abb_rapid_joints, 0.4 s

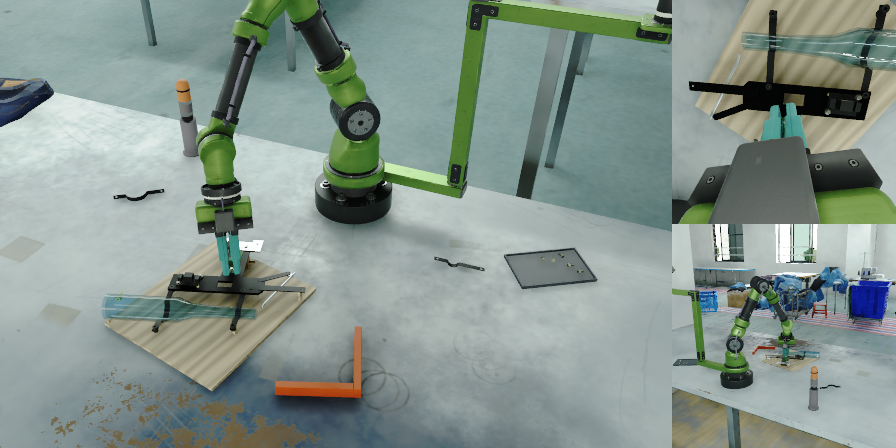R joints 51 21 29 128 11 28 -83, 352 -92 55, 28 20 -94, 57 -82 0, 8. Camera 1054 430 787, -73 -33 -60, -41 91 0
MoveAbsJ [51.2,20.7,29.1,127.8,11.1,28.4,-82.7], vmax, fine, tool0;
g_MoveTo 8.3;

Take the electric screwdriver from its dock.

MoveAbsJ [51.2,20.5,29.1,127.7,11.0,28.6,-82.7], vmax, fine, tool0;
g_MoveTo 11.3;
